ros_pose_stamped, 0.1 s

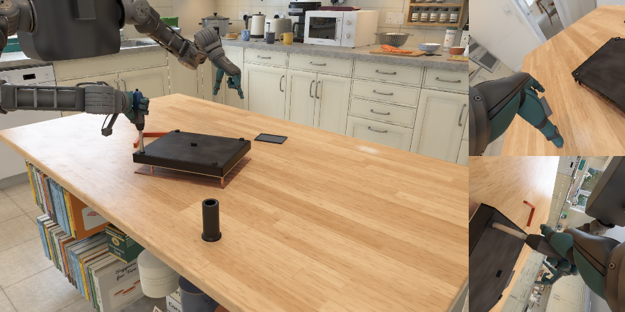R 485 -17 196, 31 89 -34, -95 32 -2, 0, tips 65 97 78, 21 32 75, 5 29 62, -11 30 63. L 471 329 189, 0 0 -100, -98 -18 0, 72, tips 15 13 123, 15 -106 124, 6 -44 75, -10 -40 66. Base. Camera 1432 -708 521, -62 69 -38, 75 67 -1
right_pose: {position: {x: 0.4853, y: -0.0166, z: 0.1965}, orientation: {x: -0.484, y: 0.661, z: 0.327, w: 0.471}}
right_gripper: {position: 0.0000}
right_thumb: {thumb_x: 0.0651, thumb_y: 0.0966, thumb_z: 0.0779}
right_index: {index_x: 0.0214, index_y: 0.0319, index_z: 0.0753}
right_middle: {middle_x: 0.0053, middle_y: 0.0286, middle_z: 0.0621}
right_ring: {ring_x: -0.0114, ring_y: 0.0304, ring_z: 0.0634}
left_pose: {position: {x: 0.4715, y: 0.3291, z: 0.1891}, orientation: {x: 0.767, y: -0.642, z: 0.000, w: 0.001}}
left_gripper: {position: 0.0724}
left_thumb: {thumb_x: 0.0149, thumb_y: 0.0126, thumb_z: 0.1227}
left_index: {index_x: 0.0152, index_y: -0.1056, index_z: 0.1237}
left_middle: {middle_x: 0.0062, middle_y: -0.0439, middle_z: 0.0745}
left_ring: {ring_x: -0.0100, ring_y: -0.0404, ring_z: 0.0658}
base: {forward: 0.0000, left: 0.0000, turn_left: 0.000}

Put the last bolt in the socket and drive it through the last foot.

right_pose: {position: {x: 0.4852, y: -0.0165, z: 0.1929}, orientation: {x: -0.484, y: 0.659, z: 0.328, w: 0.474}}
right_thumb: {thumb_x: 0.0647, thumb_y: 0.0957, thumb_z: 0.0800}
right_index: {index_x: 0.0215, index_y: 0.0324, index_z: 0.0702}
right_middle: {middle_x: 0.0050, middle_y: 0.0322, middle_z: 0.0582}
right_ring: {ring_x: -0.0110, ring_y: 0.0332, ring_z: 0.0599}
left_pose: {position: {x: 0.4711, y: 0.3291, z: 0.1890}, orientation: {x: 0.767, y: -0.642, z: 0.000, w: 0.001}}
left_gripper: {position: 0.0720}
left_thumb: {thumb_x: 0.0146, thumb_y: 0.0127, thumb_z: 0.1233}
left_index: {index_x: 0.0150, index_y: -0.1060, index_z: 0.1236}
left_middle: {middle_x: 0.0063, middle_y: -0.0439, middle_z: 0.0746}
left_ring: {ring_x: -0.0100, ring_y: -0.0404, ring_z: 0.0659}
